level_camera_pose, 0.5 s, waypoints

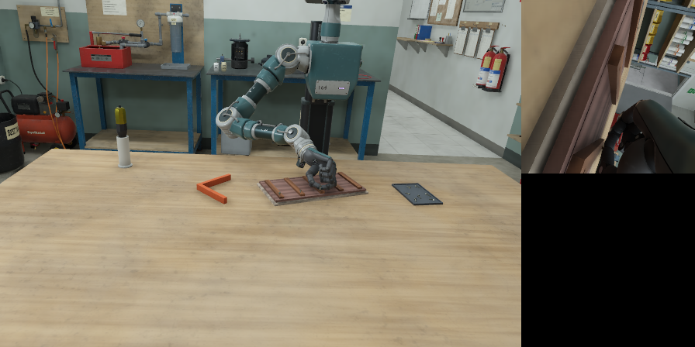R 205 498 1093, -20 47 -86, 98 0 -22, 0, tips 18 39 106, 19 52 108, 7 43 71, -10 41 63, -21 40 57. Base. Camera 527, 2 38 92, 100 -4 0
R551625523480547414598500478000t500500500i500500500m500500500r500500500l500500500 B500500500

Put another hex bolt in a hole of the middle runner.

Ri500498499l501500499
